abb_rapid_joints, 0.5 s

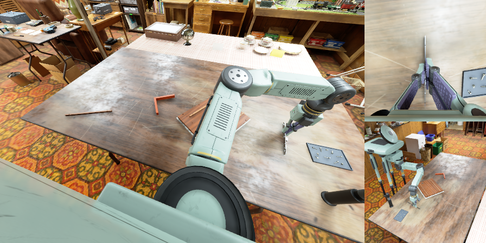R joints -2 100 97 79 79 84 -69, 705 -367 786, 0 -2 -100, -11 -99 2, 1. Torso joints 582. Base. Head 19 53. Camera 226 23 1303, 56 19 -80, 32 -95 0
MoveAbsJ [-2.0,99.8,97.2,78.9,78.8,83.7,-69.4], vmax, fine, tool0;
g_MoveTo 0.7;
Set_torso [582.2];
Set_base [0.0,0.0,0.0];
Set_head [18.7,53.4];

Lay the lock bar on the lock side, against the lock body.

MoveAbsJ [-16.0,93.0,90.9,89.6,78.3,69.6,-65.5], vmax, fine, tool0;
g_MoveTo 0.0;
Set_base [0.0,0.2,0.0];
